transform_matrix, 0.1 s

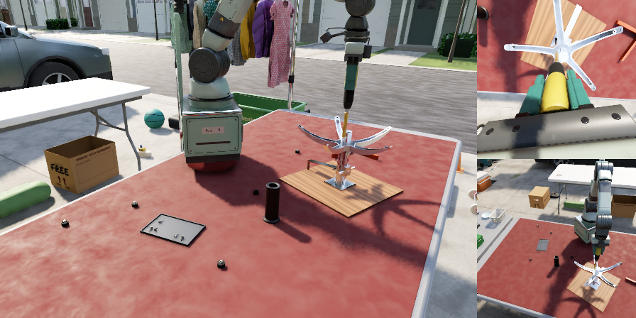R 393 -287 349, 1 0 -100, 50 87 1, 34. Camera -134 -1239 548, 18 90 -40, 98 -19 1
matrix: -0.867 0.497 0.013 0.393 0.497 0.867 0.001 -0.287 -0.010 0.007 -1.000 0.349; gripper: 0.034

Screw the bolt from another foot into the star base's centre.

matrix: -0.850 0.527 0.013 0.397 0.527 0.850 0.001 -0.277 -0.010 0.007 -1.000 0.373; gripper: 0.000
